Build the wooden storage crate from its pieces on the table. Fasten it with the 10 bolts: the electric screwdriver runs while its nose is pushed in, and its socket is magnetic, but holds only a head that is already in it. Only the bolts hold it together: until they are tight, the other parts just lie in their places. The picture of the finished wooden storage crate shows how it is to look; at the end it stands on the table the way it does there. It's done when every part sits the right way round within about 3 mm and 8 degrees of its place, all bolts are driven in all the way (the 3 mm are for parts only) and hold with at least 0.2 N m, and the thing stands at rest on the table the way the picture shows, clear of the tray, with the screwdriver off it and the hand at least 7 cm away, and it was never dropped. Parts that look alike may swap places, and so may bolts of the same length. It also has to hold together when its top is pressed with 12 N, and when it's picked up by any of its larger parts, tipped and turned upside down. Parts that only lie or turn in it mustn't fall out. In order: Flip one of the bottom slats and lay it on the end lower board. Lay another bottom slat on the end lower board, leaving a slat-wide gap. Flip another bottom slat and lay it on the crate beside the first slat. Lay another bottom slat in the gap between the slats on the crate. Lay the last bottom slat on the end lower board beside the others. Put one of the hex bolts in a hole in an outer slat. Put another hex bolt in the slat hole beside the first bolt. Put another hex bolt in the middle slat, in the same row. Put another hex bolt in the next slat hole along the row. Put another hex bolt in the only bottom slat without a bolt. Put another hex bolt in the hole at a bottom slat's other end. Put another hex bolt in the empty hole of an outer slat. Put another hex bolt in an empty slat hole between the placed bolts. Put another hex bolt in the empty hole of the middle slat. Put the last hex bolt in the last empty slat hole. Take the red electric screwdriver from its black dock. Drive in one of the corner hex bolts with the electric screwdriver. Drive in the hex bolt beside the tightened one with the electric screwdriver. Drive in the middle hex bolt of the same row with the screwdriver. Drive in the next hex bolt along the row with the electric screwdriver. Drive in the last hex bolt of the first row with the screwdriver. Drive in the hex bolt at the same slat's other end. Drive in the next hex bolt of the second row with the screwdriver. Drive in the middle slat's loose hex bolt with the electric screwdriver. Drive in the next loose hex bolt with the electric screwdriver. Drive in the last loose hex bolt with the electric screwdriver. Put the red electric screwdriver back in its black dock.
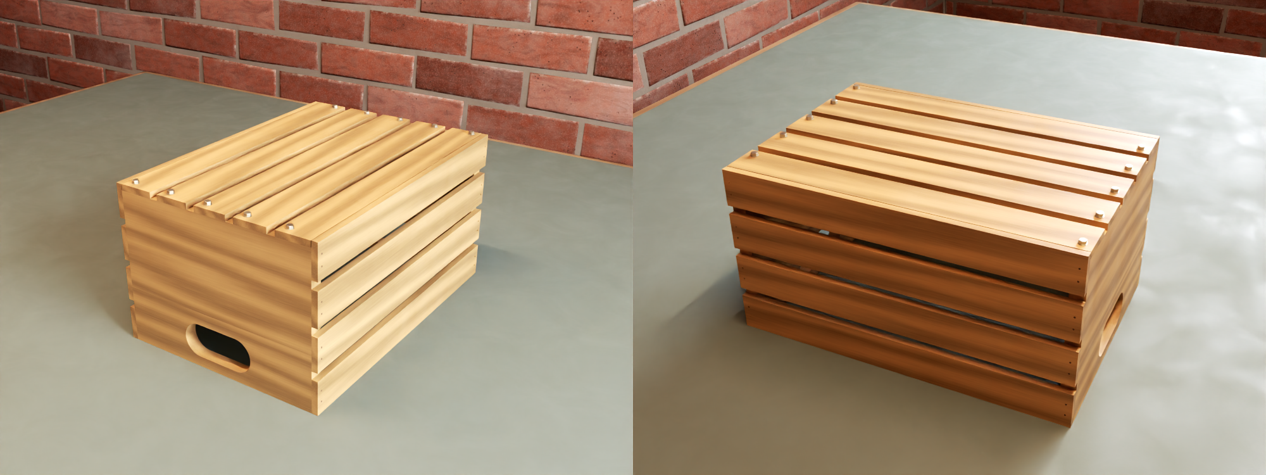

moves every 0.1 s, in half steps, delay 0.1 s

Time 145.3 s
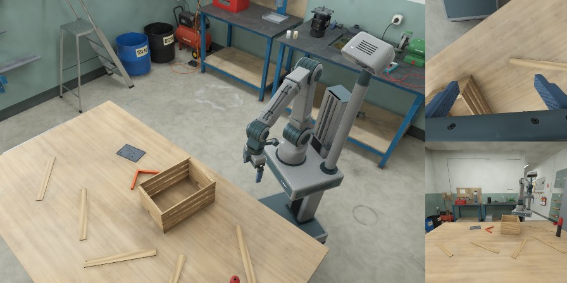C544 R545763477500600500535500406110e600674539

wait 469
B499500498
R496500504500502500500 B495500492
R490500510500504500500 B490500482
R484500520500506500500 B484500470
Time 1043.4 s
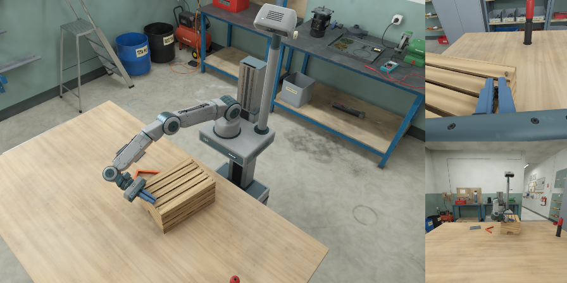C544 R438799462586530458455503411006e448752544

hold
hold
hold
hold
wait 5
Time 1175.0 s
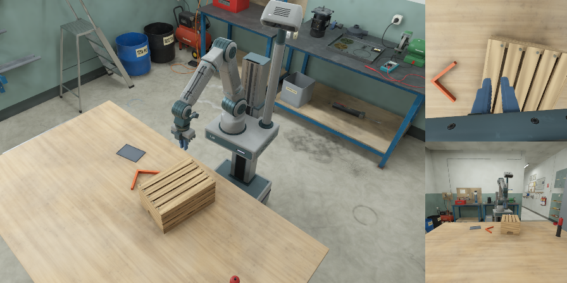C544 R480775525500600500585500448013e518677591

R528500482500492500500 B442497563
R528500485500492500500 B436496570
R525500488499494501500 B431495574
R524500492497496500500 B428495579
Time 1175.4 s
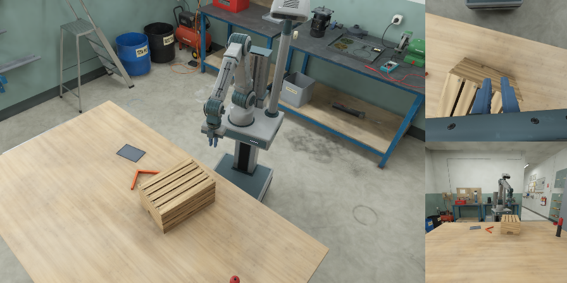C544 R519775535499600500596501470013e538677608

R521498495499496499500 B426494581
R514498497 B424494582
R511500497500496500500 B423494584
R506500500 B423494582
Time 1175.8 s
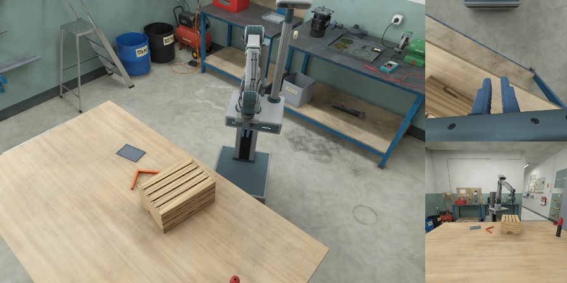C544 R553775555500600500600500492013e556677634

B424494582
R496500499 B426494579
R492500500500502500500 B429495575
R486500498500504500500 B433495571
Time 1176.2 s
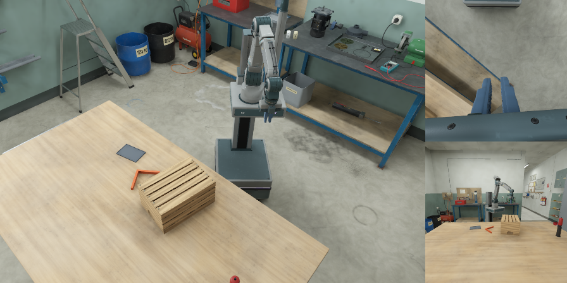C544 R582775586500600500599500515013e568677663

R480500498 B438496566
R479500496500504500500 B444496561
R476500494500506500500 B450497553
R474500492500506500500 B457497546
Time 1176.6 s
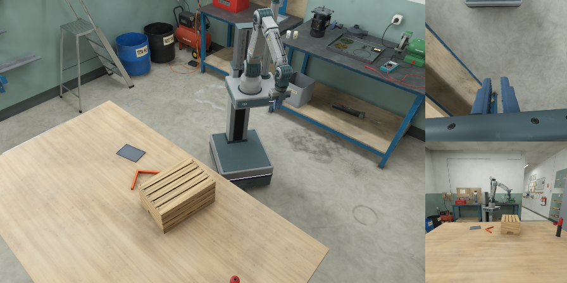C544 R596775615500600499595501531013e571677687

R470500491500506500500 B464498537
R466500490501508499500 B472498529
R463502487501508499500 B480499519
R461502486500508500500 B489499511
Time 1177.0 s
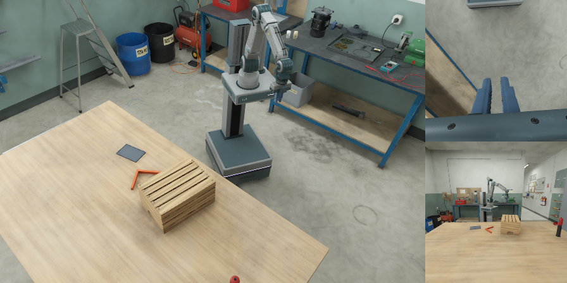C544 R596775625500600500594500533013e570677699

R463502487500508500500 B498499504
R470500491500508500500 B507499502
R479500494501506501500 B516499502
B524499504
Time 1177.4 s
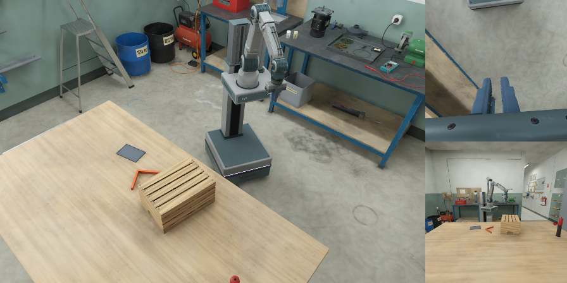C544 R589775622500600500596500528013e569677698

R500502497 B533499506
R506500500 B541500508
R508500500500498500500 B548500508
B554500507
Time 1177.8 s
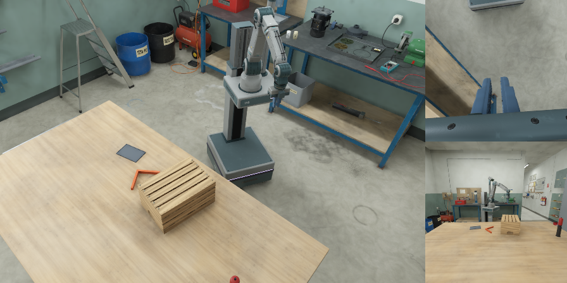C544 R595775607500600500596500528013e574677683

R500500500 B560500505
B566501505
B570501505
B574501505
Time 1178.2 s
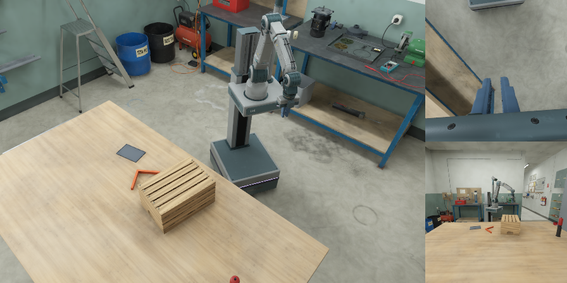C544 R604775583500600500596500529013e582677659

R499500499500502500500 B576501503
B577501503
R499502499 B576501502
R497500500 B575501501
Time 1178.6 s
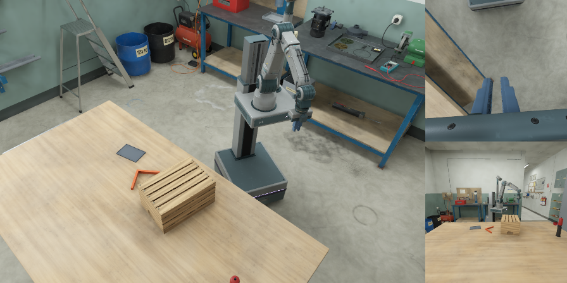C544 R614775554500600500596500529013e593677629

B574501500
R497500500 B571501499
R497500500500502500500 B567501499
B561501499
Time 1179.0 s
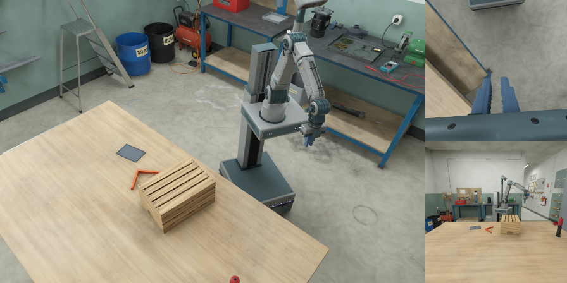C544 R623775527500600500596500528013e602677602

R497498500 B556501498
R497500500 B549501498
B542501497
B534501498
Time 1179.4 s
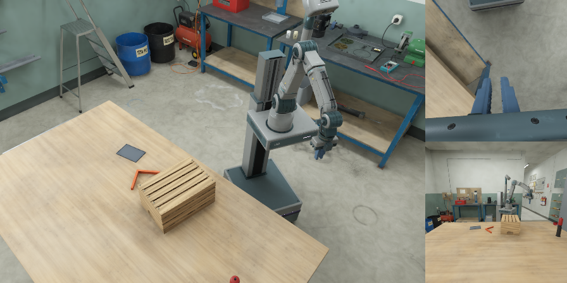C544 R630775507500600500596500528013e609677583

R497498503 B526501497
B517501498
B508501498
hold
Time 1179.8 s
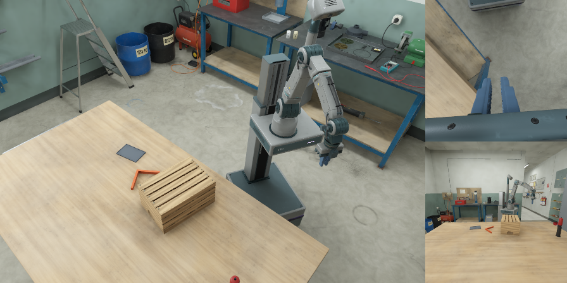C544 R631775500500600500596500528013e611677576

R501498501
R504500501
R506500500
R503500500500498500500
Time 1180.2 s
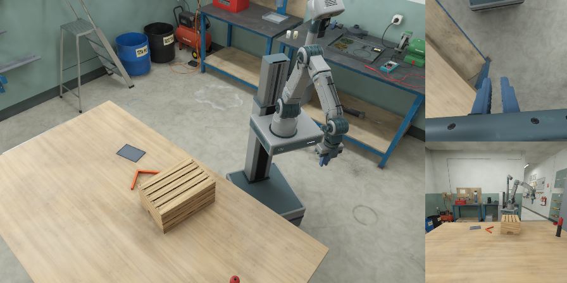C544 R632775500500600500596500527013e611677576

hold
hold
hold
hold
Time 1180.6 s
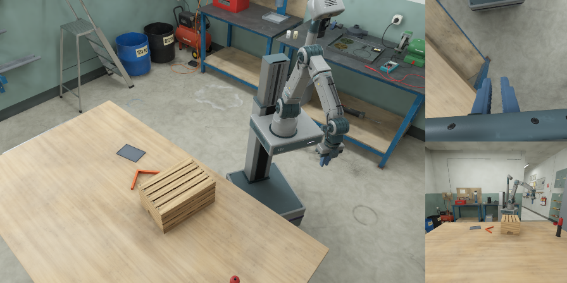C544 R632775500500600500596500529013e611677576

hold
B500500500
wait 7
R499500499 B501500497
R493500499500502500500 B504500490
R481500496500504500500 B508500479
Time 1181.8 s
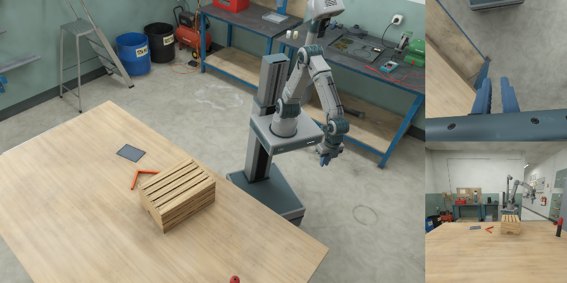C544 R631775499500600500596500528013e611677575

R469500493500508500500 B512500467
R460500490500510500500 B516499456
R457500493500510500500 B520499447
R460500496500510500500 B523499439
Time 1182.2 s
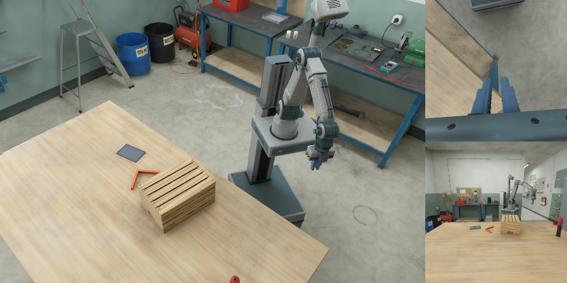C544 R611775489500600500600500509013e607677569

R465500497500508500500 B526498432
R465500500500508500500 B528498423
R466502501500508500500 B530497417
R472502504500508500500 B532497413
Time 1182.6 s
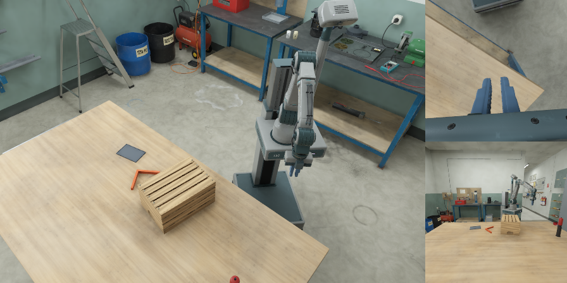C544 R581775480500600500599500483013e599677558

R479500505500506500500 B534496410
R483500503500504500500 B535496409
R487500505 B535496408
B535496411
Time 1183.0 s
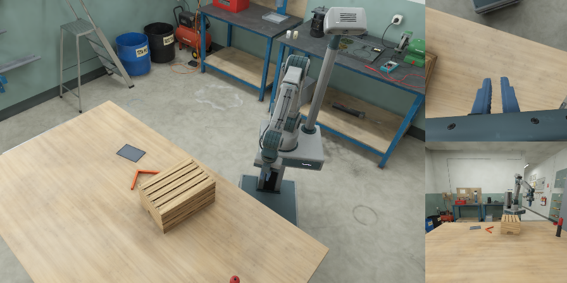C544 R552775477500600500592500460013e588677548

R500498500 B535496412
R504498496 B534496416
R508500494500498500500 B532497420
R511500494500496500500 B530497426
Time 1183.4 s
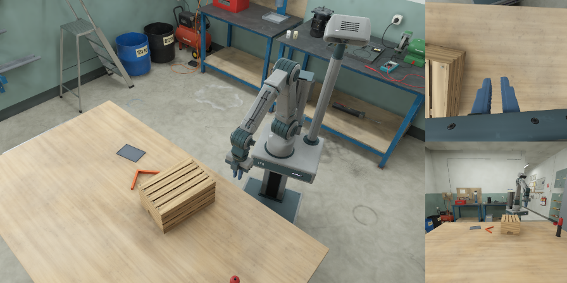C544 R524775480500600500579500439013e575677540

R515500490500496500500 B528497432
R515500487500496500500 B525497438
R516500482500494500500 B522498447
R521498481500492500500 B518498456
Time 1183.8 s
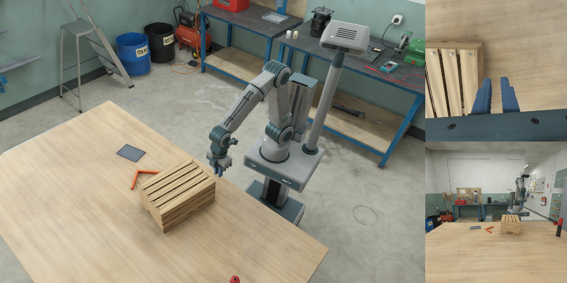C544 R505775483500600500570500428013e564677535

R523500475500492500500 B515498464
R523500475500492500500 B511498472
R523500475500492500500 B507499482
R525498474500490500500 B503499492
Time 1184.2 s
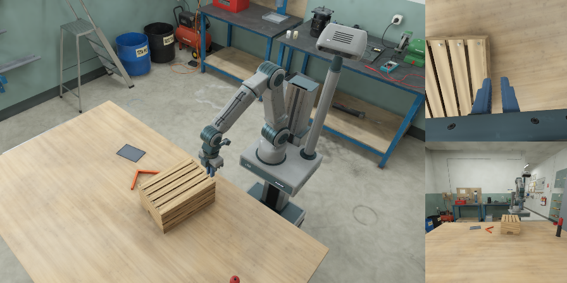C544 R501775481500600500568500427013e560677533

R525498474500490500500
R519500480500492500500
R512500487
R505500494
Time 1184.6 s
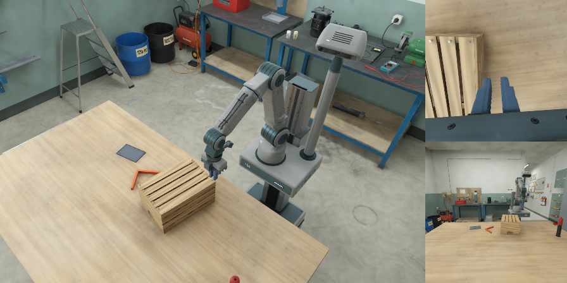C544 R504775478500600500572500430013e560677532

R503500497
hold
hold
hold
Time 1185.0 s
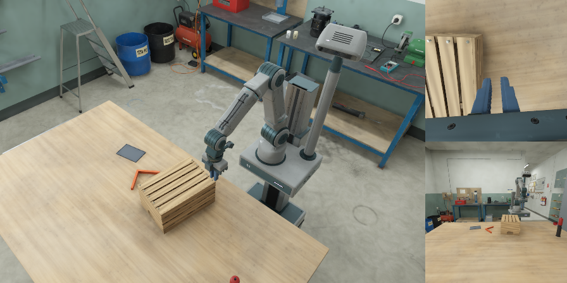C544 R504775477500600500571500430013e560677532

R501500499
R501500499500498500500
R500500500500500500500 B500500500
hold
hold
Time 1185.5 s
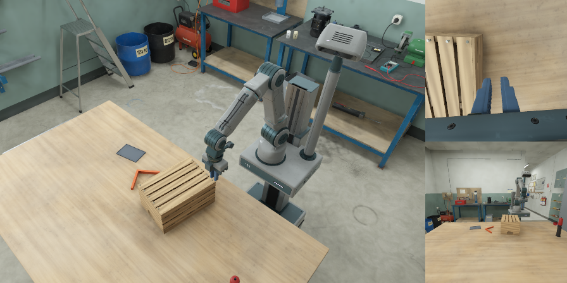C544 R504775477500600500571500430013e560677532

hold
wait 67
R500500500500500500503
R502500483499498501500
R507502463496494502506
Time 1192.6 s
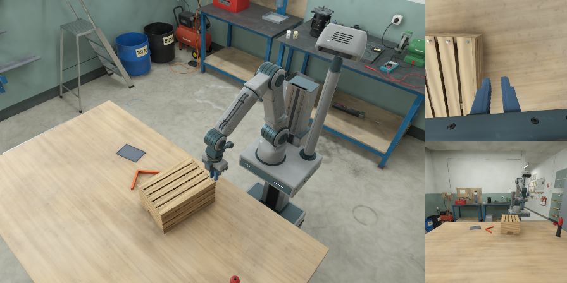C544 R504775477500600500571500430016e560677532

R513506433493490502500
R517508409492488503507
R521508393490486505500
R525510386489486506507
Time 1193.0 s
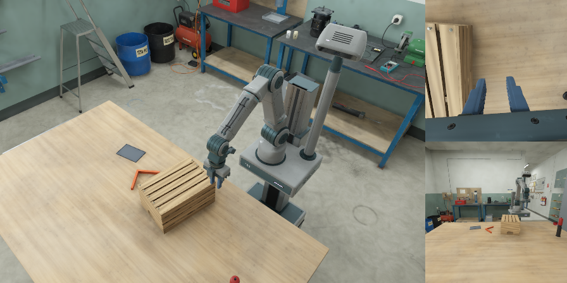C544 R507776463498600496576499435029e557679526

R525508383487484505500
R523508379487484505506
R523506379489484506500
R523508382489486506507
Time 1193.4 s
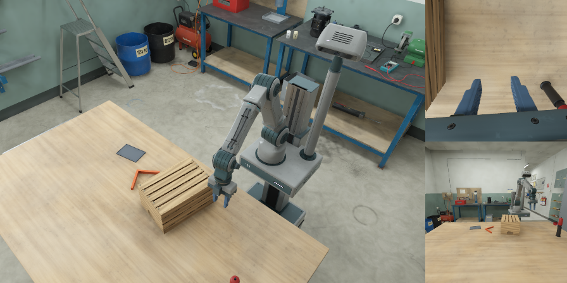C544 R512778436495599487583497445042e553684515

R525508383489486506500
R523510382488484507507
R524510380488484507500
R524508380488484507507
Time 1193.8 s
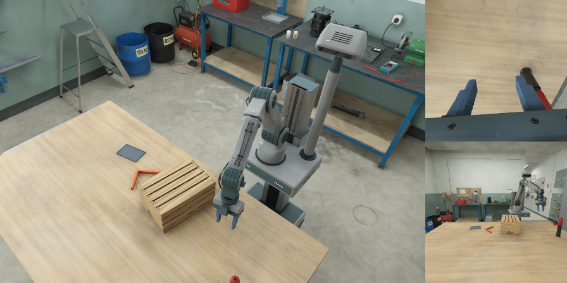C544 R518780412493597479589497454056e550691502

R523508382489486509500
R522510383489486509506
R522512386489486509500
R519516392490486507500
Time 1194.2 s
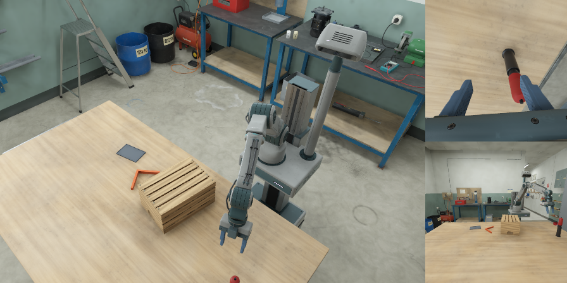C544 R522781392490596472593498463069e550702487

R510530416492490506500
R502548445
R493560466
R491566475499500501504
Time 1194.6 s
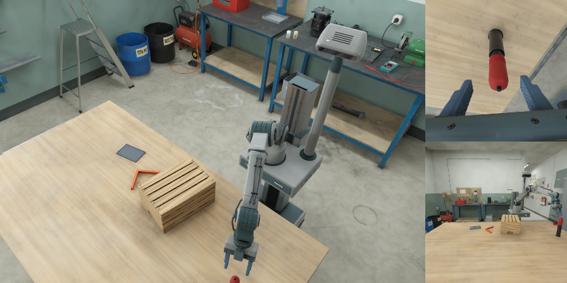C544 R524789376489594468595500468069e550713477

R491570478
R494568478
R494556480499500499497
R495542487
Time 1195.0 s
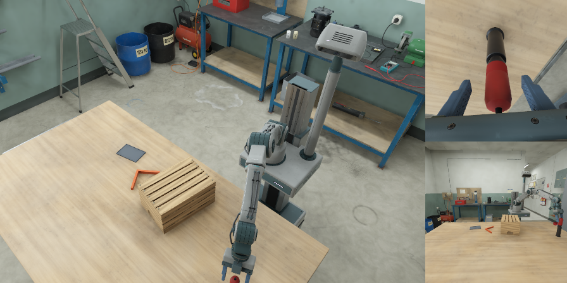C544 R523804371489594468595500468073e549722472

R497520494
hold
hold
hold
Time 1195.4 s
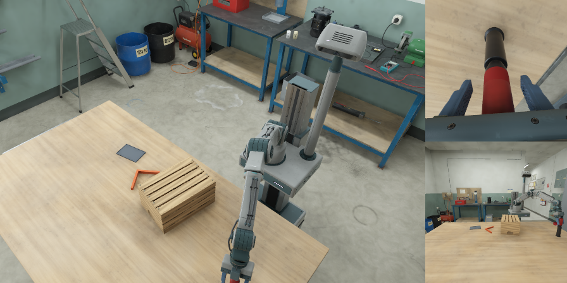C544 R522806370489594467595500468070e548724471

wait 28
R500500500500500500460
R500502500500500500460
R500500500500500500460
R499500501500500500490
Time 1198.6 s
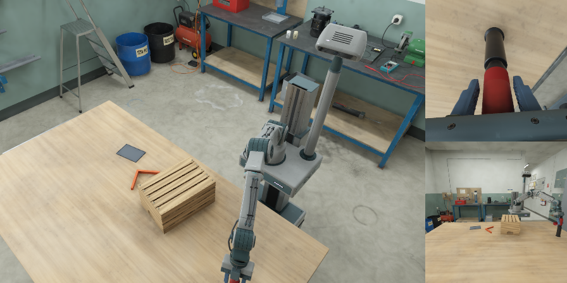C544 R522806370489594467595500468036e548724471

R499500501500500500490
R499500501500500500490
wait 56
R499498501
R500482500
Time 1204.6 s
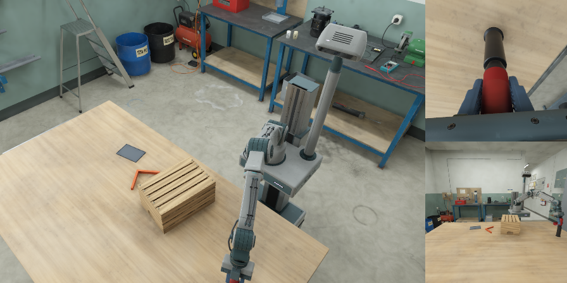C544 R522806370490594467595499468036e548724471

R500458500
R500426500
R503406500499500501500
R501396501
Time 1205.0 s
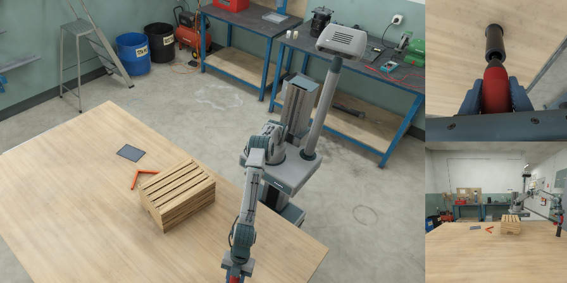C544 R522792370489594467595500468036e549720473

R502398504
R498404517500502500500
R494418533500506500500
R487444567501512499500
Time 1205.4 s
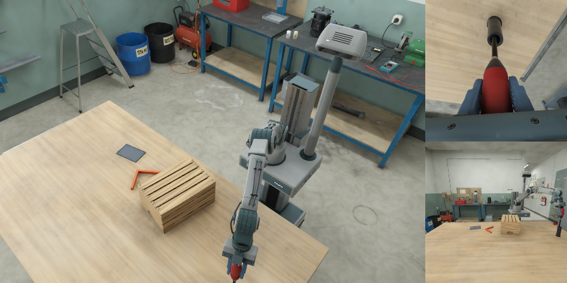C544 R522776373488594467594500466036e551713477

R481468597501518499500
R480484615504522498500
R485484618504522498500
R488486615503522500500
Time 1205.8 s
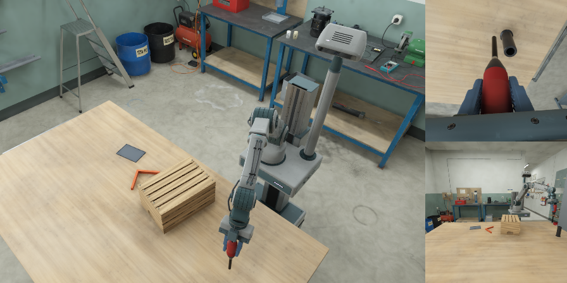C544 R518771394485594471589500454036e553696493

R483484615503522500500
R481482617501522499500
R481482617501522499500
R484482619503524500500
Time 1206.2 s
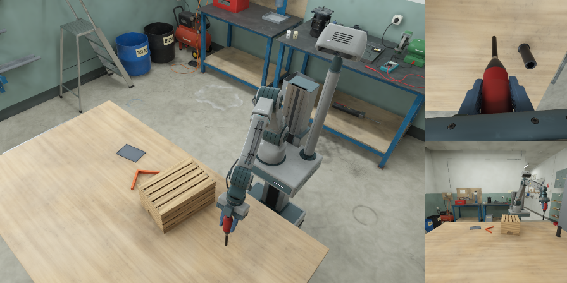C544 R515769417481595474581500441036e558684509

R484482619503524500500
R481482619501522501500
R477482618500522500500
R477482618500522500500
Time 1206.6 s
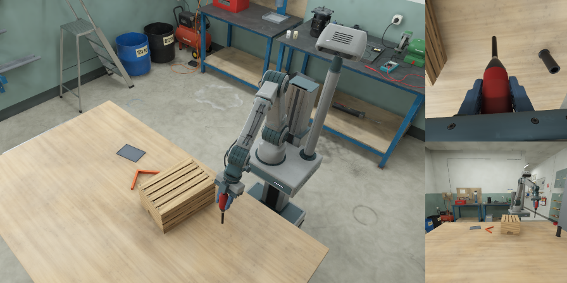C544 R511765441477595478570500429036e565677525

R480484618501522501500
R480484618501522501500
R480480618501522501500
R480480618501522501500
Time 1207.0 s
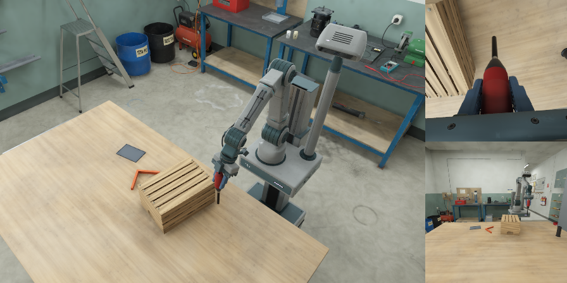C544 R506762468473595482557501418036e574674539

R483482618500522503500
R484484617499522501500
R484488611499522501500
R486496588499518501500
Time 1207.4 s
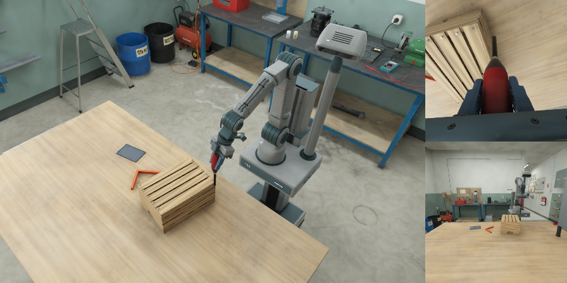C544 R503760488469594485545501411036e583673551

R489506561500512503500
R493516531501506501500
R496524513
R500516503
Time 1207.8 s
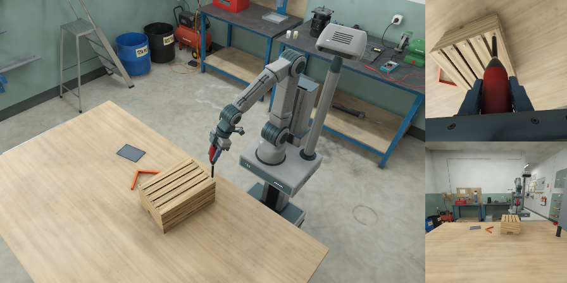C544 R501763497468594487540501408036e585673553

hold
hold
R500498500
hold
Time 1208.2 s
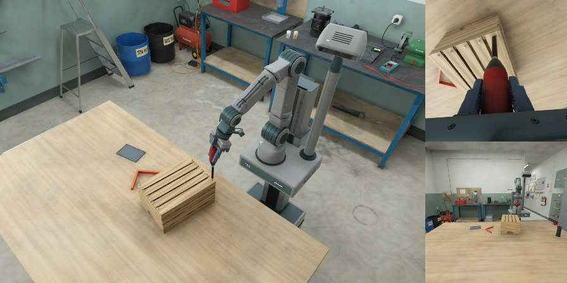C544 R501764497468594487540501408036e585673553

hold
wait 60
R500502500
R501506499499500499500
R501510499
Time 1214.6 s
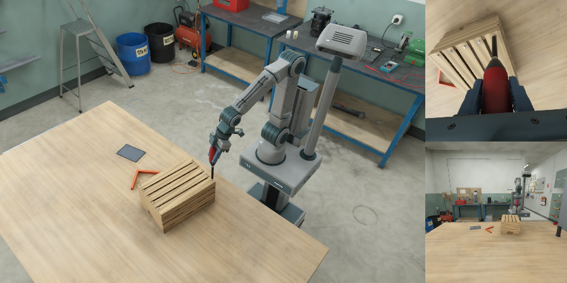C544 R501764497468594487540501408036e584673552

R500510500
R500510500
R500510500
R500510500
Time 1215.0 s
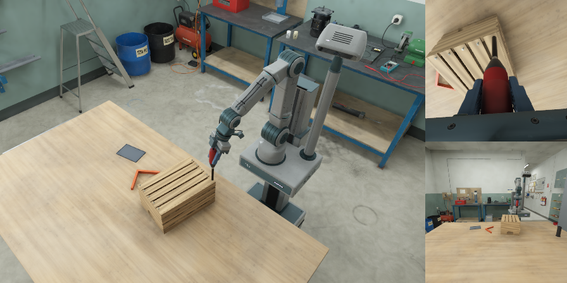C544 R501767496468594486540500408036e584673552

R499510501
R499512501
hold
R500508500500500500500
